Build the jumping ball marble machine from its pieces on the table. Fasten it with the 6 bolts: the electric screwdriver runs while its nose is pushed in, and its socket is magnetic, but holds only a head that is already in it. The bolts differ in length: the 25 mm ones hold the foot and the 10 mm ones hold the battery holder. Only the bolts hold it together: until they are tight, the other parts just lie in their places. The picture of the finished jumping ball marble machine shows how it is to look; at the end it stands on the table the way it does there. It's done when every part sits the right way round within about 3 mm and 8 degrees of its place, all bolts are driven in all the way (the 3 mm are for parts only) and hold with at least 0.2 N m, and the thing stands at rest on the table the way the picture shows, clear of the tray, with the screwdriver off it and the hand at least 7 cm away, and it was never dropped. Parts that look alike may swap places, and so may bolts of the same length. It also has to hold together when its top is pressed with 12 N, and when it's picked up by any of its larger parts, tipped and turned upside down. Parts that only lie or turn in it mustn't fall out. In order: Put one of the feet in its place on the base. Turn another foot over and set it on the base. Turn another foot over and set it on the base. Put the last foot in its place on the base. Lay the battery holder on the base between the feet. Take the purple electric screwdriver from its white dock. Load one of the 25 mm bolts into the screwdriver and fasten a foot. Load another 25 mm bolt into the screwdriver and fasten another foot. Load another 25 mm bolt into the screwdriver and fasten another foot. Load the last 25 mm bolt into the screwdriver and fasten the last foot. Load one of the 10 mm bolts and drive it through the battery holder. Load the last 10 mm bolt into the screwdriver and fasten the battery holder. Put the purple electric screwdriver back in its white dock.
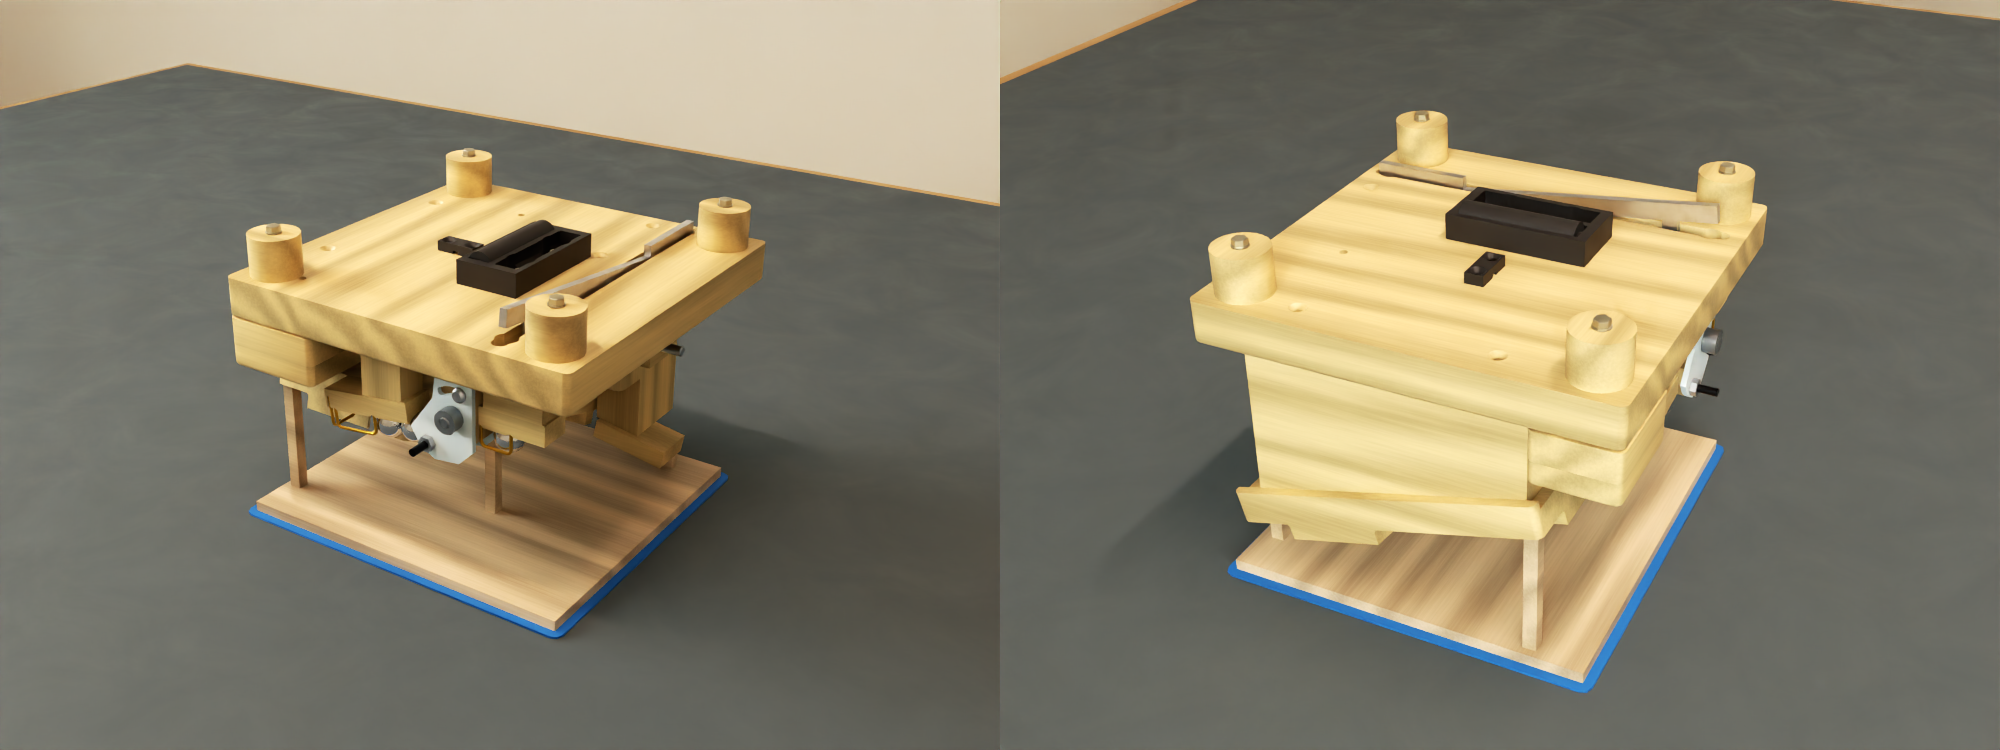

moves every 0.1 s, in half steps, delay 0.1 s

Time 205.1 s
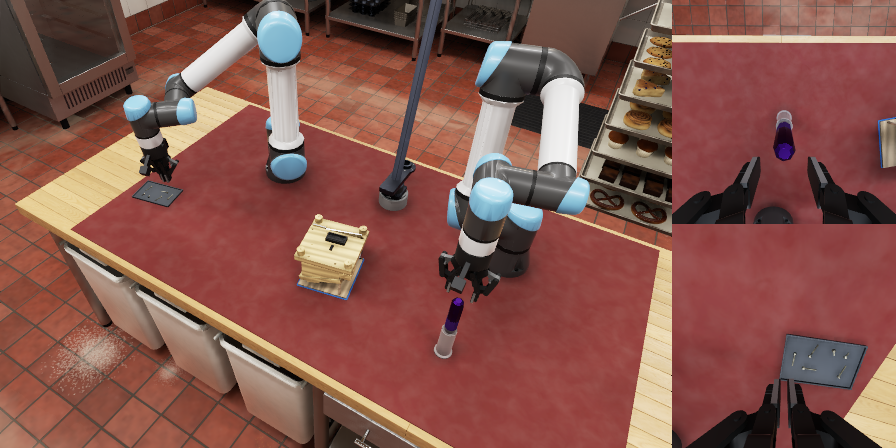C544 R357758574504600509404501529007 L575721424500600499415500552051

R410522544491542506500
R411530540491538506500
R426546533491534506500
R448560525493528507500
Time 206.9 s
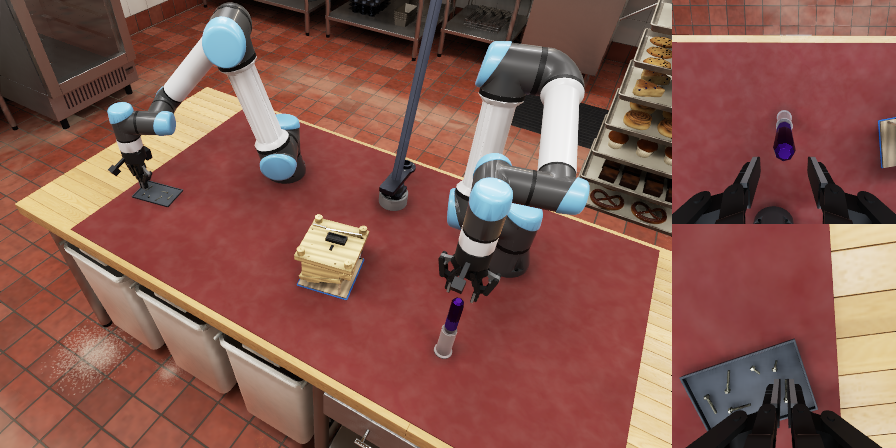C544 R335776585500600499422500563007 L575721424500600499415500552051

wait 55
L500506500500492500500
L500518502500480500500
L500526502500472500500
L500526502500468500500
L500536502500474500500
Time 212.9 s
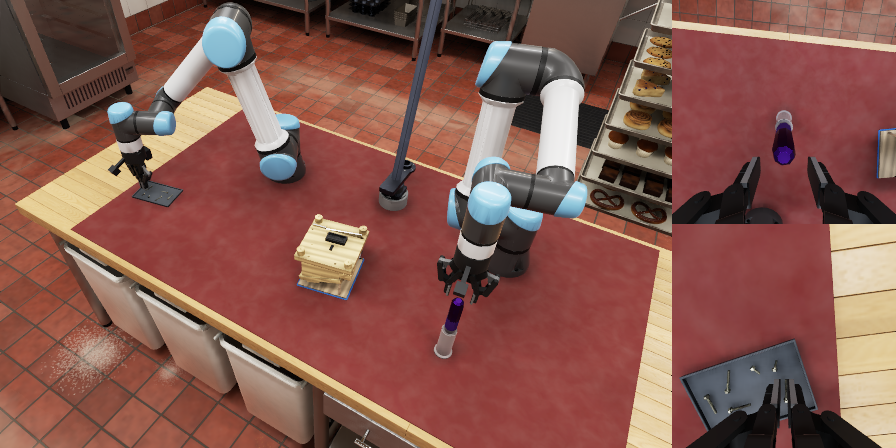C544 R335776585500600499422500563007 L575724424500600499409500541051

L500550502500484500500
L500558502
L500558500
L500550498
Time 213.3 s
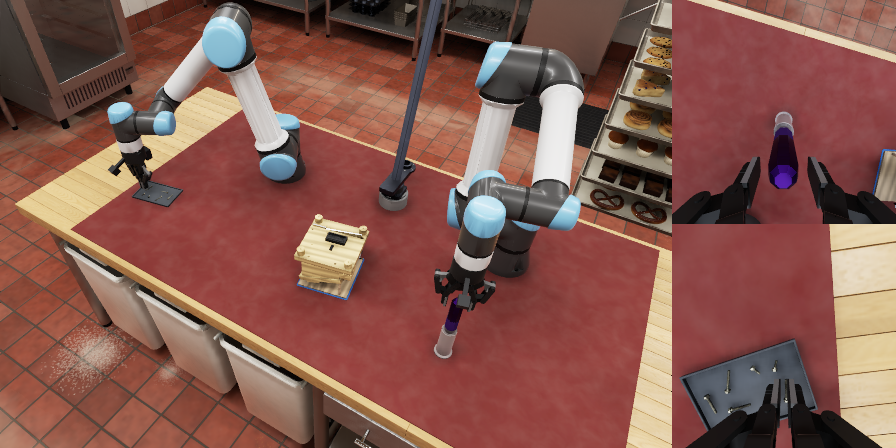C544 R335776585500600499422500563007 L575736424500600500404500528051

L500536500
L500520500
hold
hold
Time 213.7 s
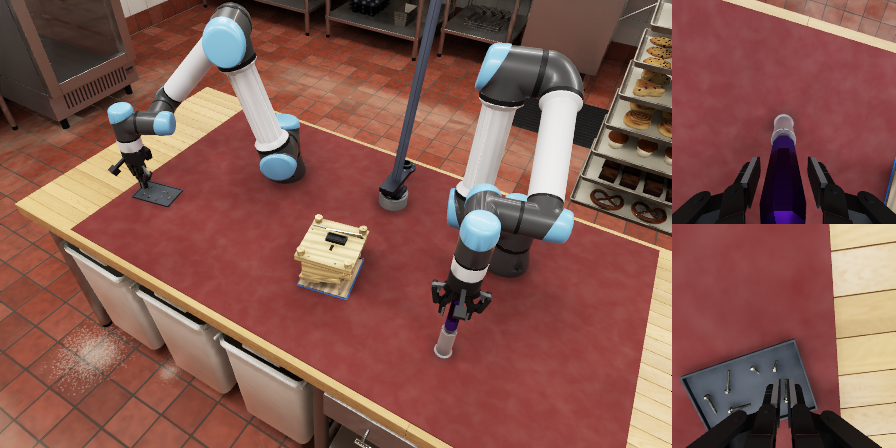C544 R335776585500600499422500563007 L575742424500600500404500529051

L500500500
hold
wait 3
L500504500
L500506500
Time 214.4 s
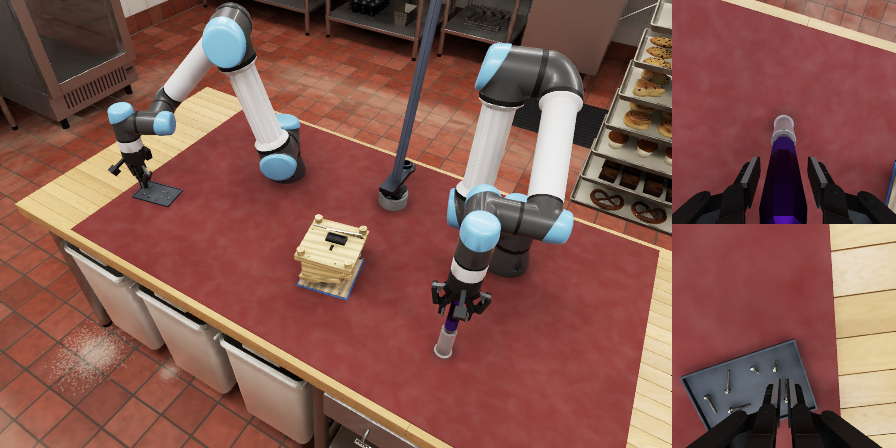C544 R335776585500600499422500563007 L575743424500600499404500529051

L500506500
L500504500
L500506500
L500506500
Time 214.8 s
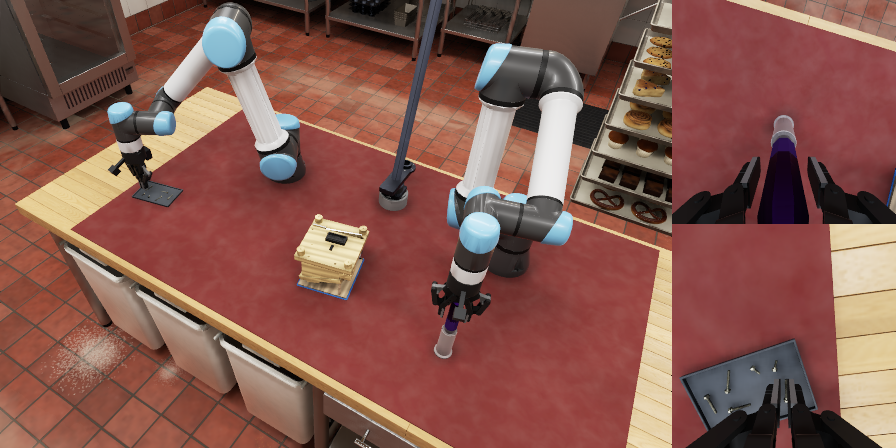C544 R335776585500600499422500563007 L575744424500600499404500529051

L500500500
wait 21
R501502504 L500500502
R506508513500498500500
R511512518500496500500
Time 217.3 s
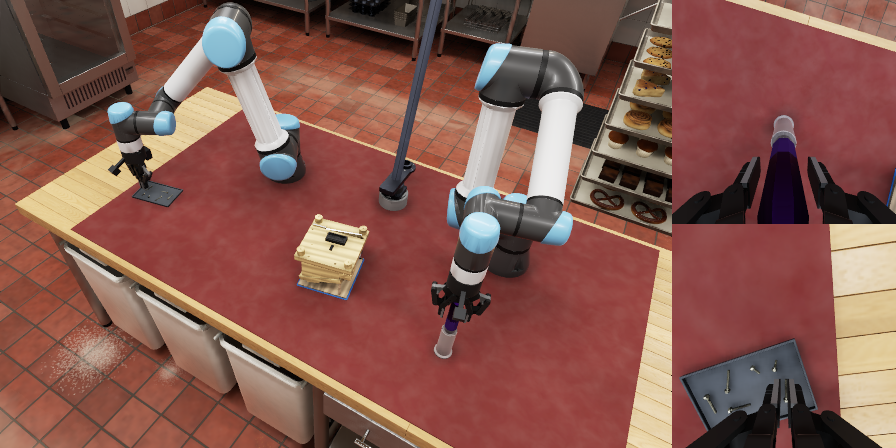C544 R335776585500600499422500563007 L575744424500600499404500529051

R508510514
hold
R500500500
hold
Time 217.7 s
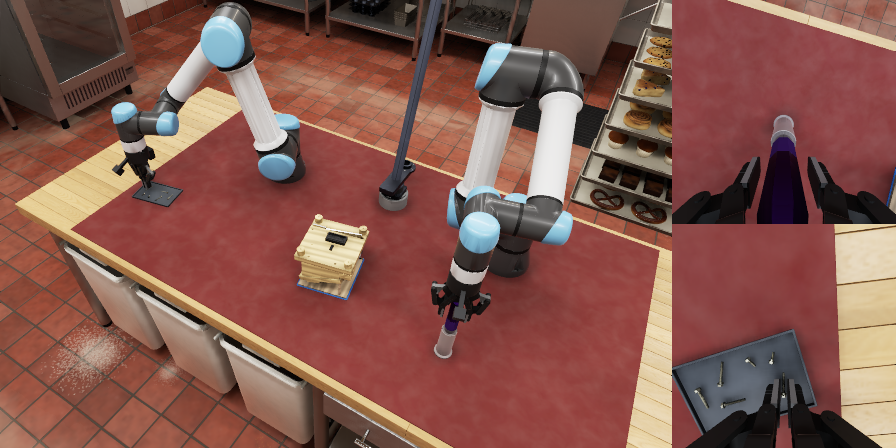C544 R337778588500600499421500562007 L575744424500600499404500529051

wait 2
R500500500
R500502500
R500504500
R500504500
R500504500
R500506500
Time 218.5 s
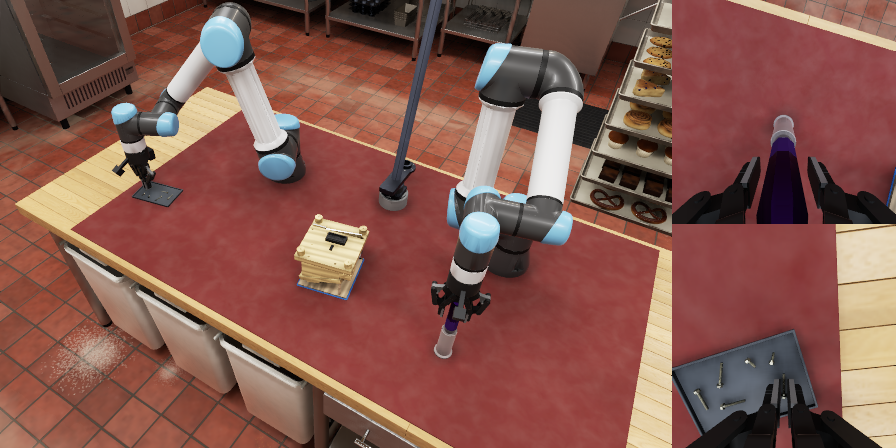C544 R337778588500600499421500562007 L575744424500600499404500529051

R500506500
R500504500
R500504502
R500506502
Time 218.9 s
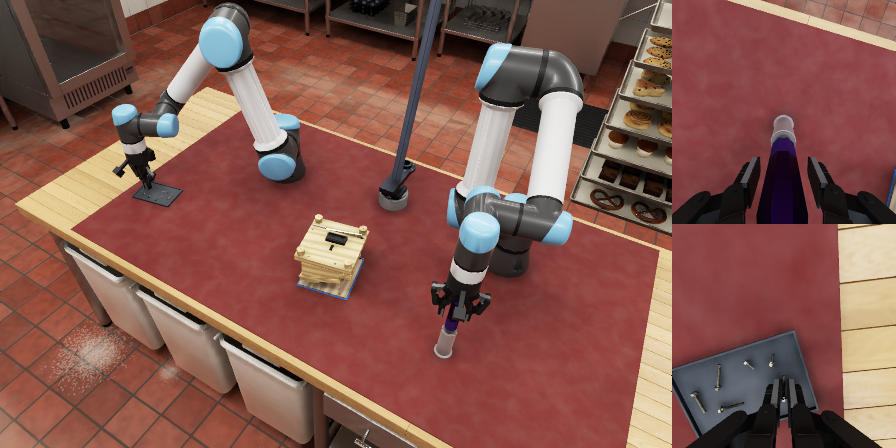C544 R337779588500600499421500562007 L575744424500600499404500529051

R500506500
R500504500
R500500500
hold
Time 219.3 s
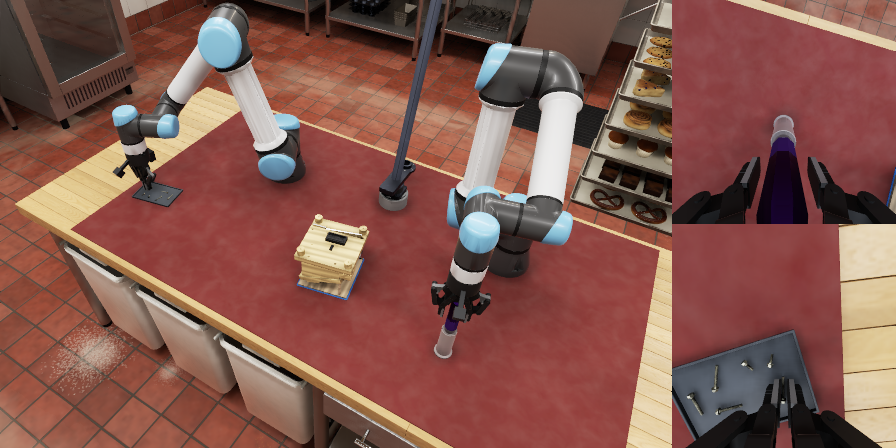C544 R337780588500600499421500562007 L575744424500600499404500529051

hold
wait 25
R500500500500500500493
hold
hold
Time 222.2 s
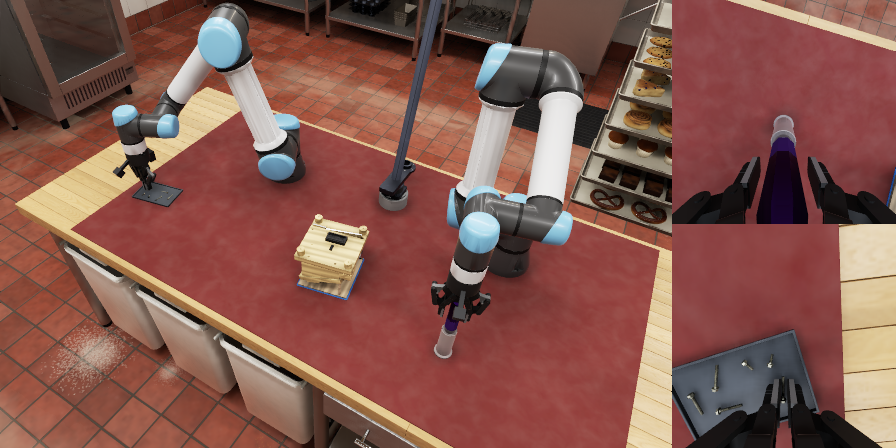C544 R337780588500600499421500562007 L575744424500600499404500529051

hold
L500500500500500500460
L500500500500500500460
L500500500500500500460
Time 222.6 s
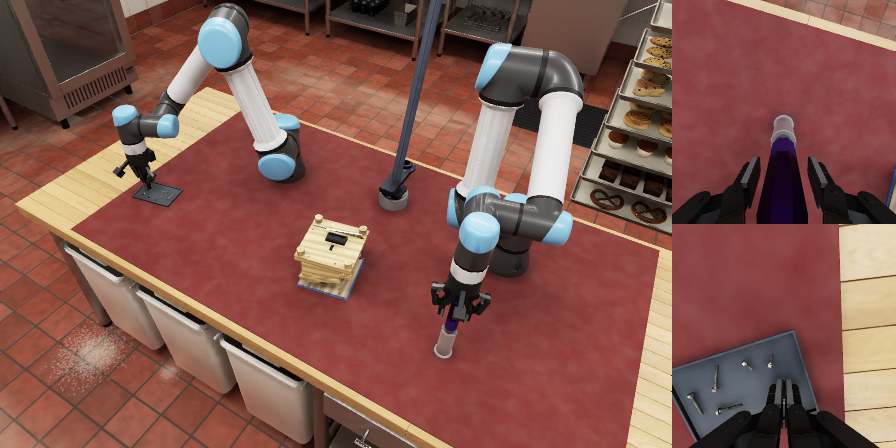C544 R337780588500600499421500562001 L575744424500600499404500529049

L500500500500500500490
R500496500 L500500500500500500490
R500480498 L500500500500500500490
R505466495500502500500
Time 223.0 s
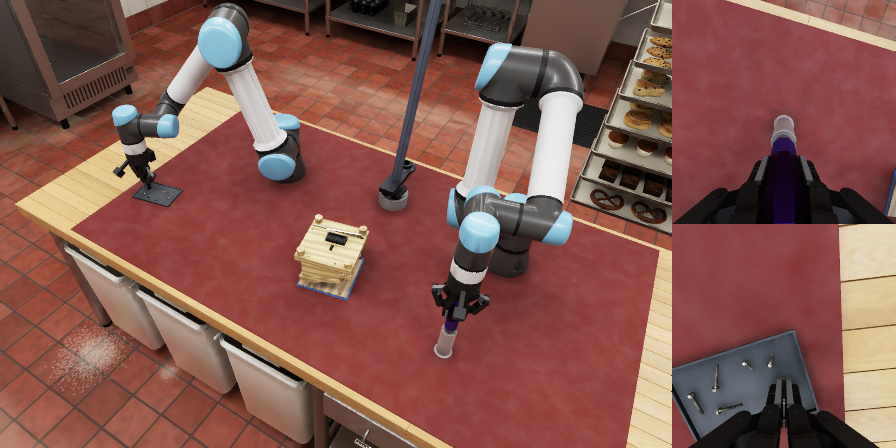C544 R337779588500600499421500562001 L575744424500600499404500529031

R514460490498506498500
R525462485497510495500 L500492500
R537466477497514493500 L500470500
R545472470498516491500 L500440500
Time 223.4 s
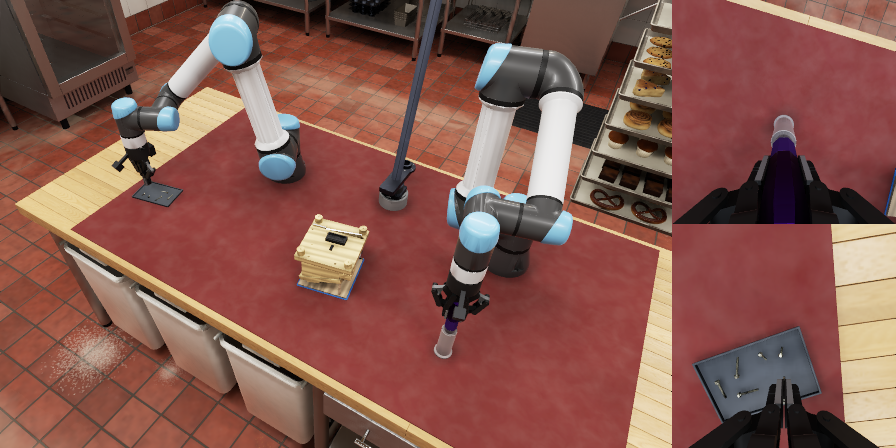C544 R340772586501600498424502565001 L575743424500600499404500529031

R552484465496520489500 L500410500
R556494462494522489500 L500396500
R556498462496522489500 L500390498
R554498464496522487500 L502388498502500500500
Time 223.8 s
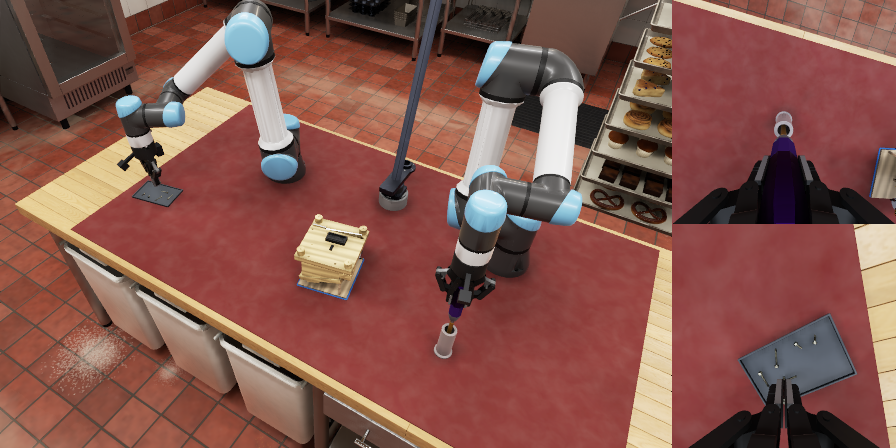C544 R352768578507600494436509577001 L575724425500600499404500529031

R551498469496522487500 L504390499504502503500
R549498469496522487500 L500394502503502505500
R547498468496522487500 L486400511505502507500
R545498470496522487500 L465416524507502507500
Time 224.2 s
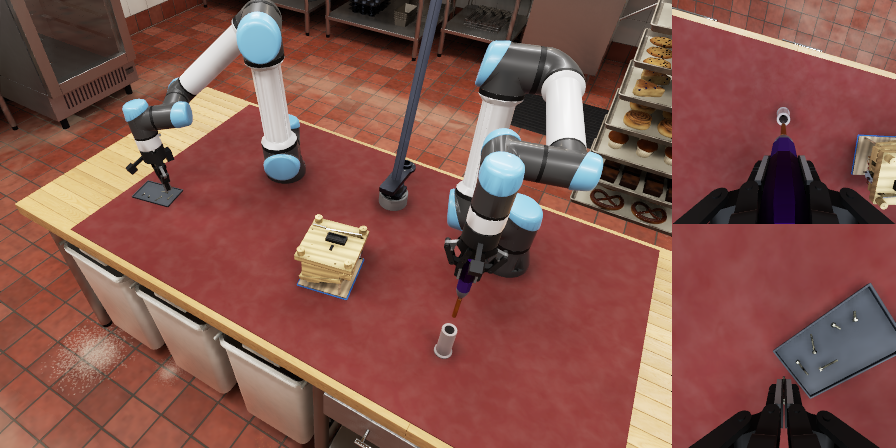C544 R362767571514599491449515585002 L575703425498600500404498529031

R544498472498522487500 L443446540507504507500
R542498473498522487500 L429476550506504509500
R542500473499522485500 L426496555506504511500
R542500471499522485500 L426506555508504512500
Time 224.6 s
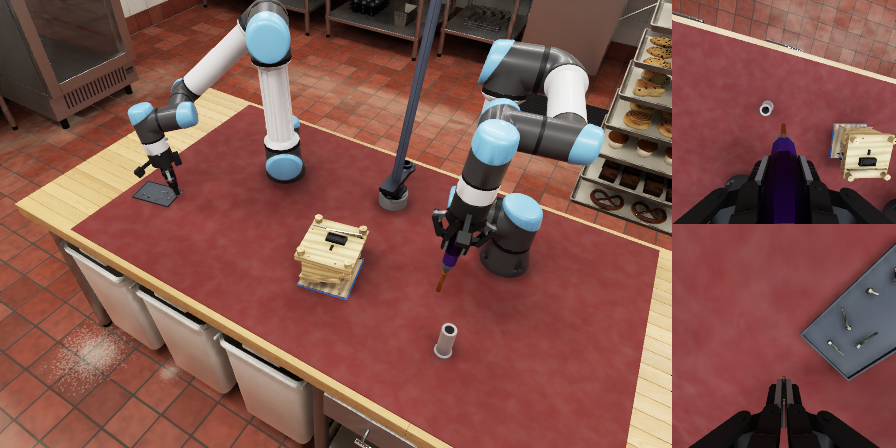C544 R371767565521597487466519592002 L564691432493600504405492531031

R542500473499522485500 L425506553508504514500
R544498474499522485500 L423506552508504514500
R544500474501522486500 L425506553508506514500
R544500474501522486500 L427508553507506516500
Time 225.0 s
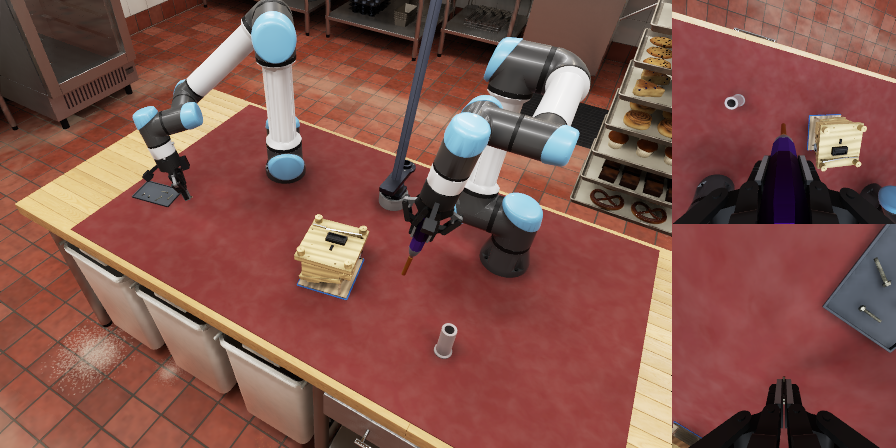C544 R382767559529594483486522596002 L546693445484598510408481534031

R543500476501520486500 L427506553507504516500
R543500476501520486500 L428506557507504516500
R544500474501522484500 L430508558507504516500
R542498471501522484500 L431510554507504516500
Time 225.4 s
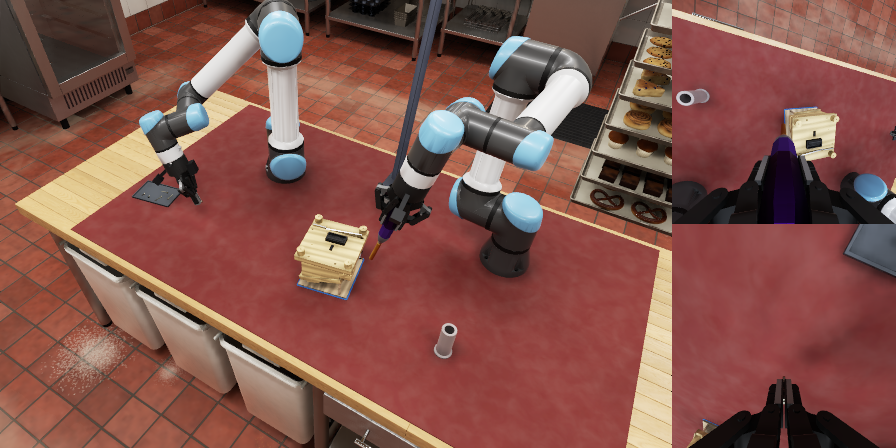C544 R390767554535592479501522598002 L532694456476596515411472536031

R543498470501520484500 L429514551507506516500
R545498470503520484500 L429514553507506518500
R546498470503520484500 L428512555507504518500
R548498471503520484500 L426512557507504518500
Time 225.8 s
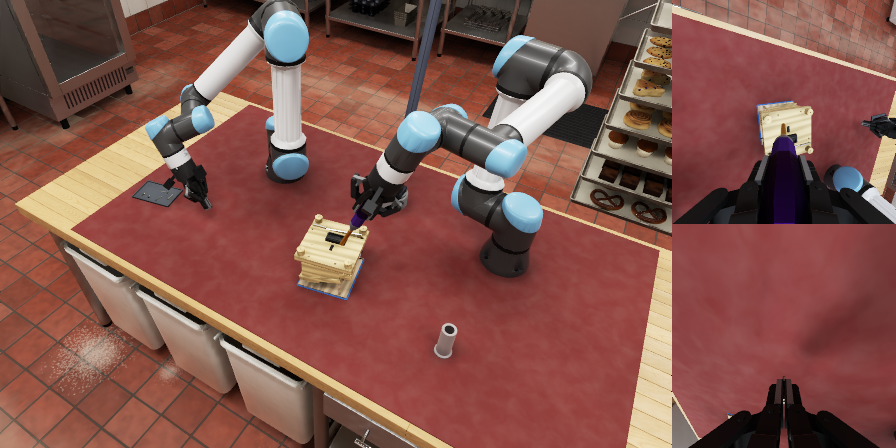C544 R400767548541588476519518597002 L517697467467592520416461538031

R549502469503518484500 L428512555507504516500
R549502467503518482500 L428514555507504516500
R553500466503520482500 L424512555507504518500
R553498466503518484500 L424512555507504518500
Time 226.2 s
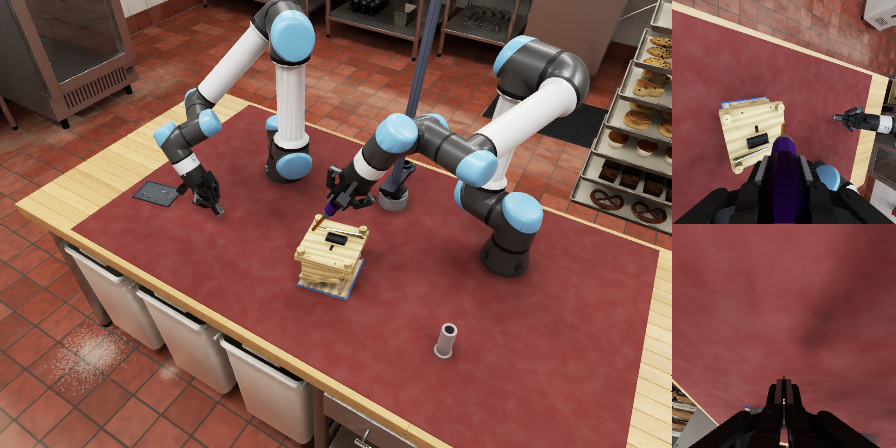C544 R411767541548583472534512593002 L501700479458587526422451538031

R553498466503516484500 L426514557507504516500
R551498467503514486500 L425516559505504515500
R548500471502512488500 L424514559505504515500
R542500473502510490500 L424516559505504515500
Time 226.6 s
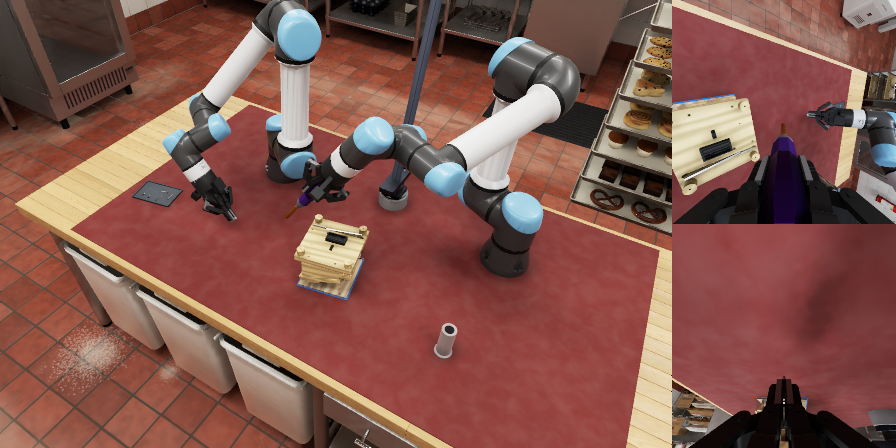C544 R423767533553578468548503588002 L483704493449581531429441538031

R533500478502508492500 L426524555505504515500
R525500485501506494500 L436544547506502513500
R516500491 L457574530504502511500
L474596517504502511500
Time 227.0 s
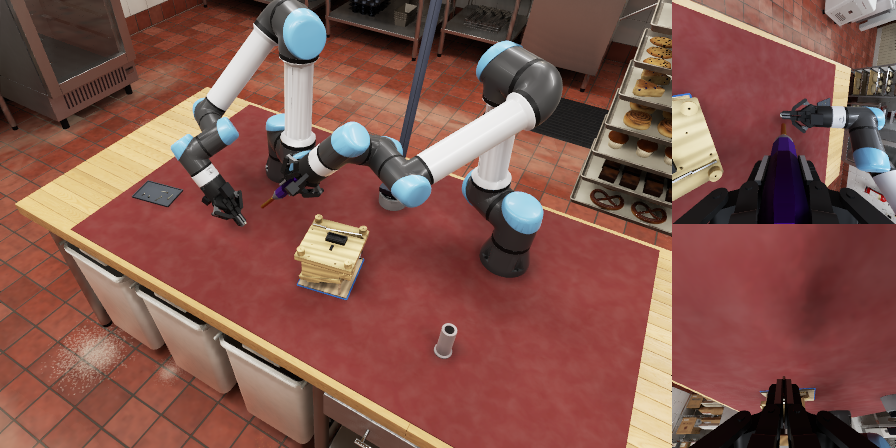C544 R430767528556576467552499585002 L468712504444575534435434538031

L477596516504502511500
L472582517502502509500
L472560517
L477536512
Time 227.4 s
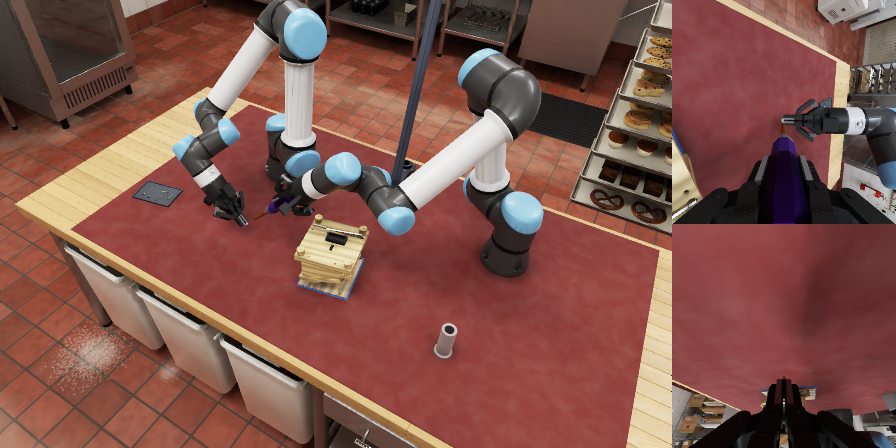C544 R430767528556576466552499585002 L464729507440571537439430538031

L487514506
hold
hold
hold
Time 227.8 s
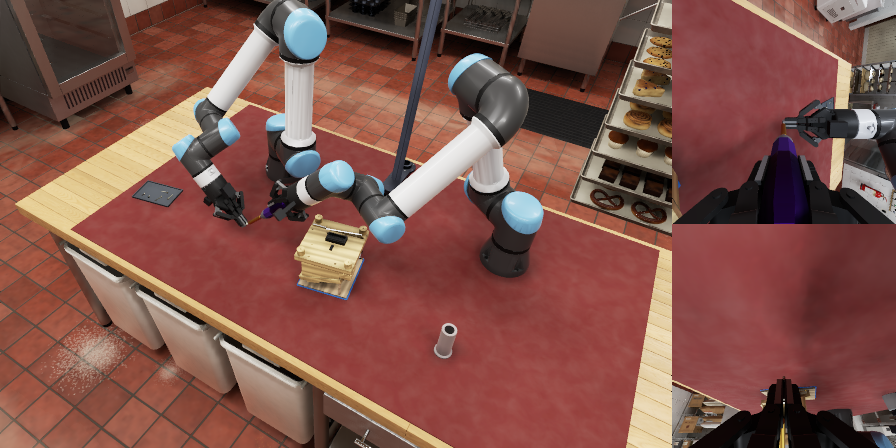C544 R430767528556576467552499585002 L460734509440571537440429538031

hold
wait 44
R503496494
R506490489
R508488489
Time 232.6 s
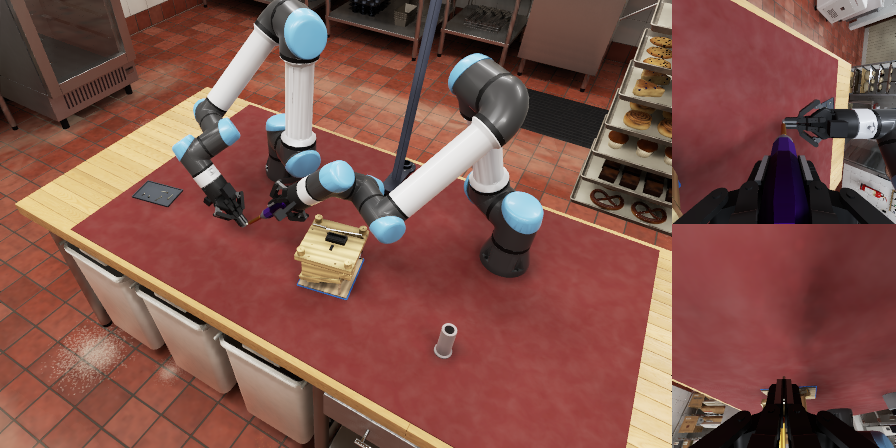C544 R431766527556576467552499585002 L460734509440571537440429538031

R508490491 L500500500
R505492493
R505492497
R505494497
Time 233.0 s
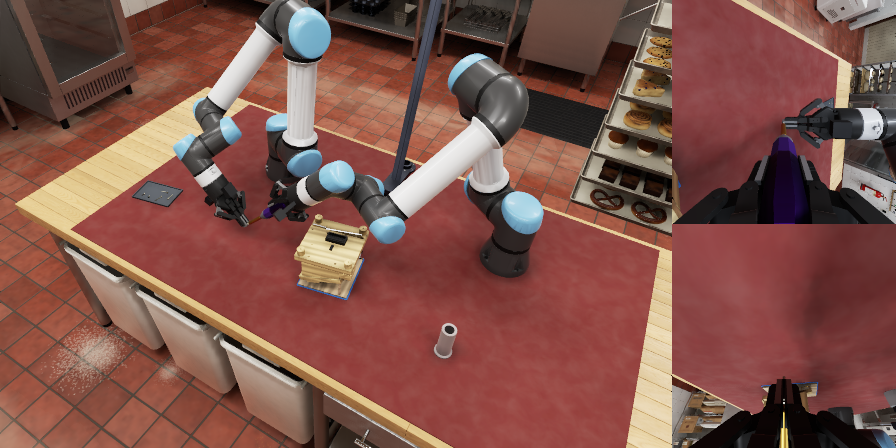C544 R432764526555576467552499585002 L460734509440571537440429538031

R505494497
R504494499
R504494499
R503496496
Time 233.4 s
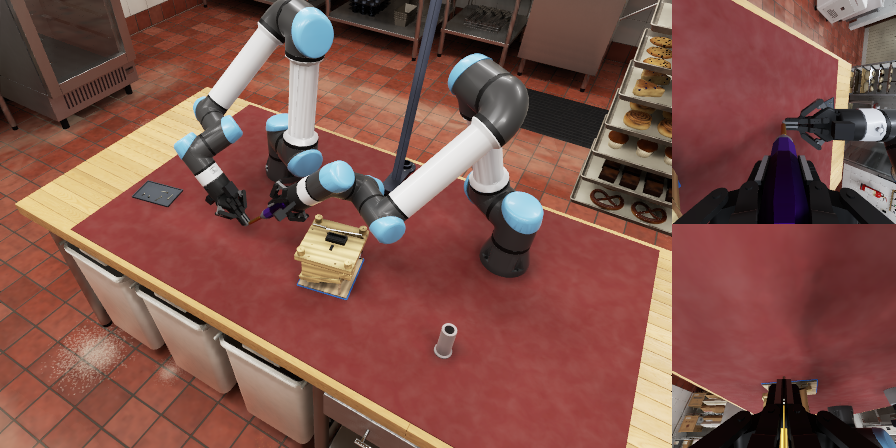C544 R433763525555576467552499585002 L460734509440571537440429538031

hold
L500500502
R502500498
R502500500
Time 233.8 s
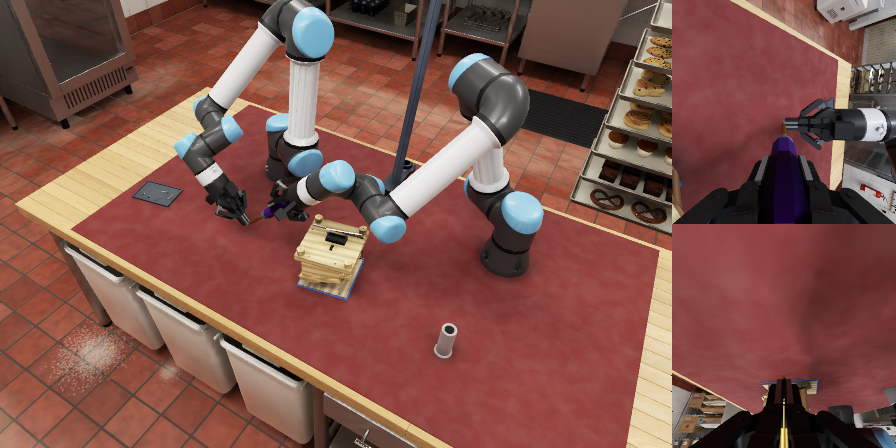C544 R433762525555576467552499585002 L461734509440571536440430538031

R502498502
R500496500
hold
R499498496
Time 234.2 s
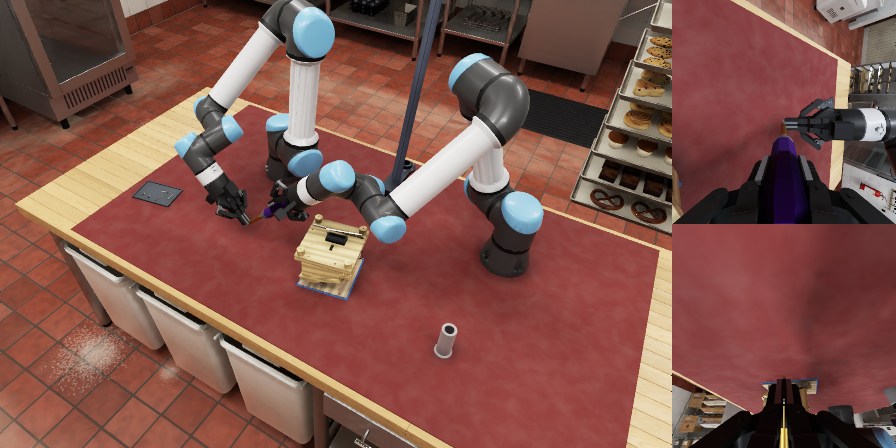C544 R434762525555576467552499585002 L461734509440571537440429538031

R499500496
R500500498
R504498501 L500502502502500500500
R504494499
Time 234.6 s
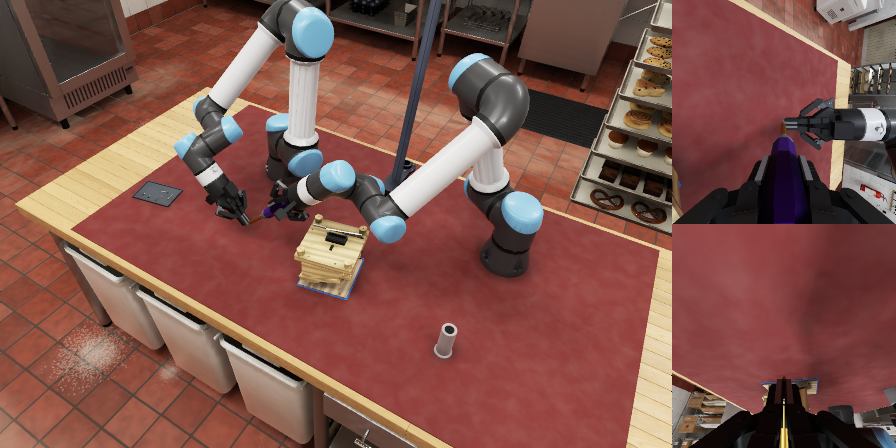C544 R434762525555576467552499585002 L461734509439571537440429537031

R507492495
R507492495
R507492495
hold
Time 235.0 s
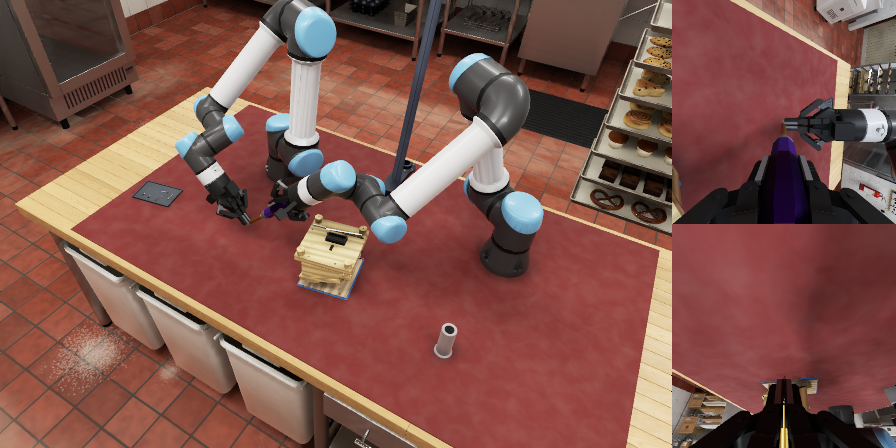C544 R434761525555577467552499585002 L461734509439571537440429537031

hold
R502500500
R500500500
R500500500
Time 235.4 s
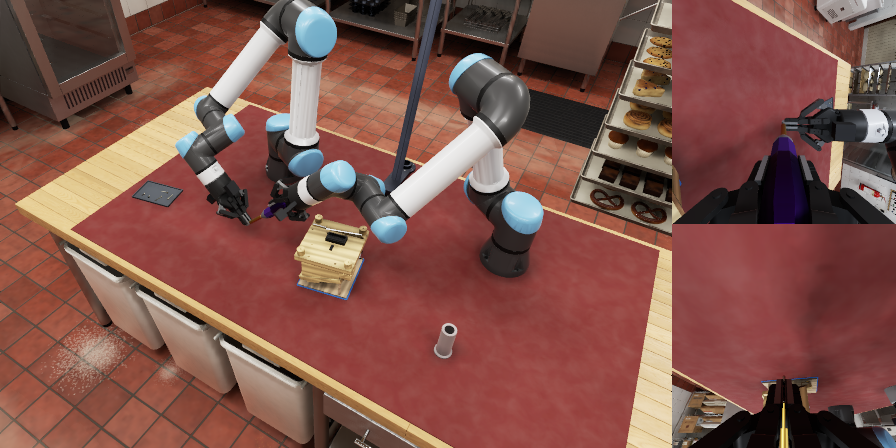C544 R434761525555577467552499585002 L461734509440571537440429537031

hold
hold
hold
L498502502
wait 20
R502500498500500500514
R502500498500500500506
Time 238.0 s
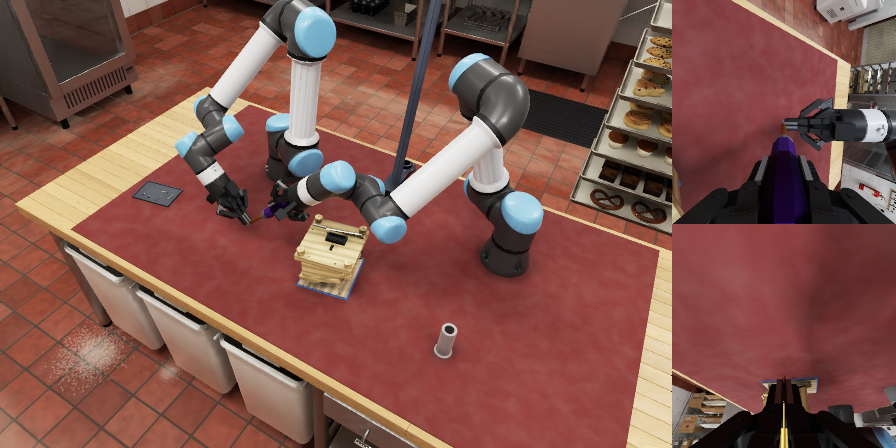C544 R434762525555576467552499585001 L461734509439571537440429537031

hold
hold
hold
hold
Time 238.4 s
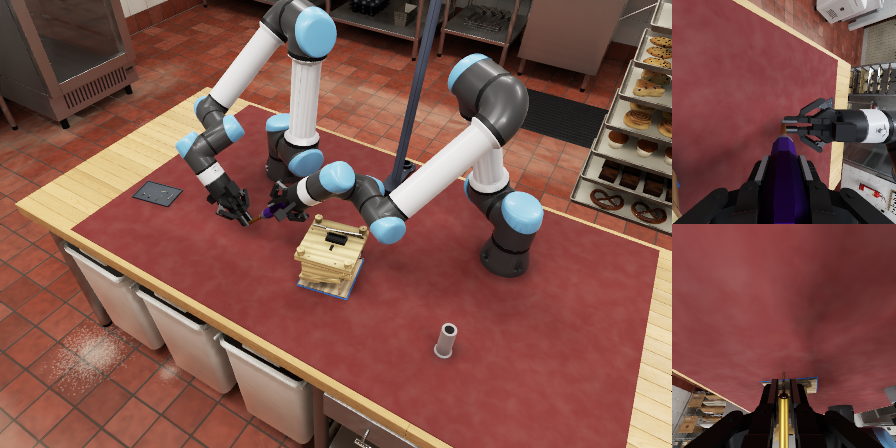C544 R435762525555576467552499585012 L460734509439570537440429537031

hold
R490490508 L509484494
R474476519 L523466486498500498500
R451474533503500505500 L536442484494500491500
R432482548506498509496 L543426490489500482500
R417492559508498514500 L545418499485500475500
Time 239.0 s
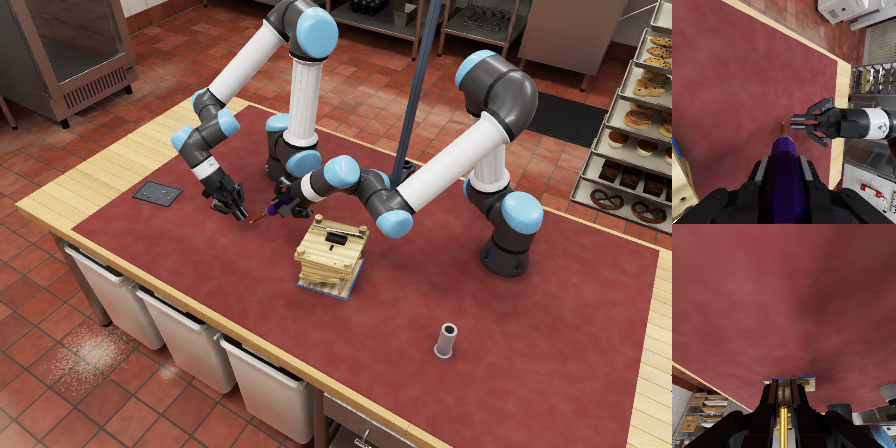C544 R429758528554577467553500585012 L465728507441573536438431538031

R415502563509498516500 L545424509481500470500
R412506567511496518500 L540432516480500468500
R412508567513496519500 L535442519478500467500
R412510567514496521500 L534448523480500468500
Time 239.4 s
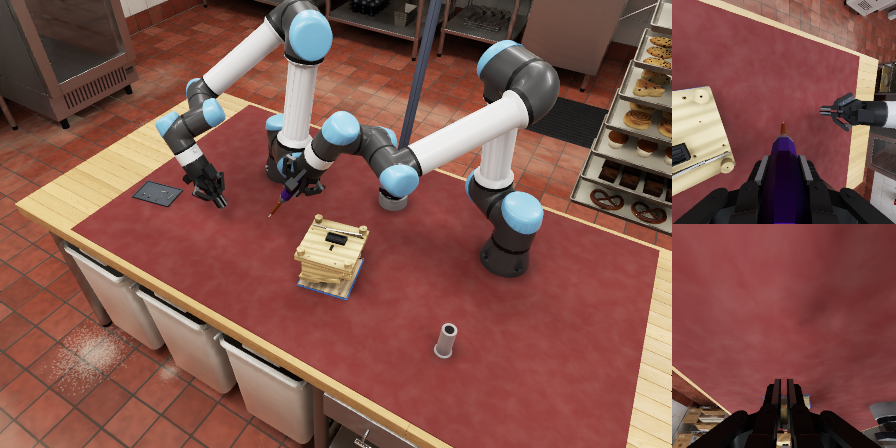C544 R411757541546584472551501586006 L474712508458587526426450545031

R412510565514496523500 L534450525480500468500
R412508565514496523500 L536454525480500468500
R413508563514496523500 L538460524480500468500
R412508565514496523500 L541472520483500470500
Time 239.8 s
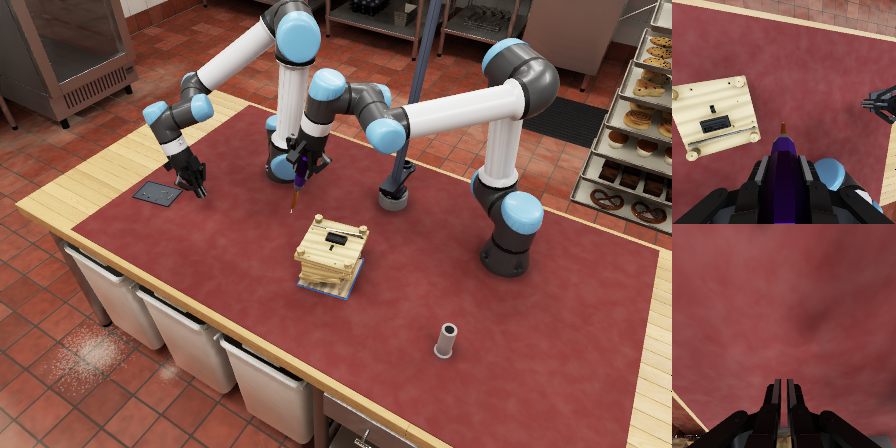C544 R392759555533592480549501587006 L481702513480597512417476551031

R411506568516498523500 L546484515485500475500
R409506570516498523500 L537506511489502482500
R409508568514496523500 L519524506
R412514565512496521500 L506526501499500496500
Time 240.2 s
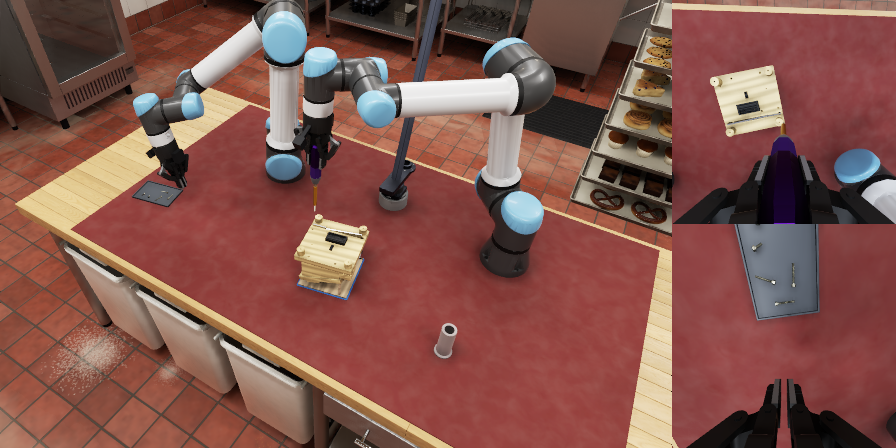C544 R373760569518598490547501588006 L490698517497600501415497553030

R415524563513498519500 L502510500
R431544550511498516500
R451562531508498514500
R472564517506498509500
